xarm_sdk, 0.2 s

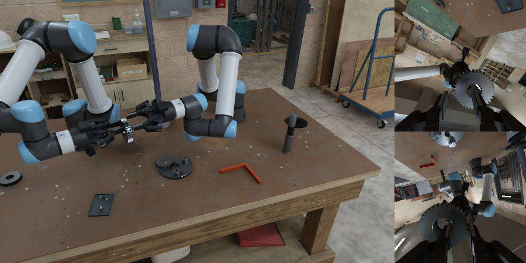R 502 -243 310, -25 97 0, -93 -24 26, 27. L 486 -172 315, 25 -97 0, 84 22 -50, 44. Camera 1419 -227 825, -81 25 -52, 30 95 -1
right.set_servo_cartesian([502.5, -243.3, 310.3, 90.9, 74.9, -164.5])
right.set_gripper_position(274)
left.set_servo_cartesian([486.3, -171.5, 315.2, -89.7, 60.2, -165.0])
left.set_gripper_position(438)

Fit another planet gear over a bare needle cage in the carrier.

right.set_servo_cartesian([502.4, -243.3, 311.2, 90.0, 75.2, -165.4])
right.set_gripper_position(0)
left.set_servo_cartesian([488.7, -175.2, 316.2, -89.7, 60.2, -164.9])
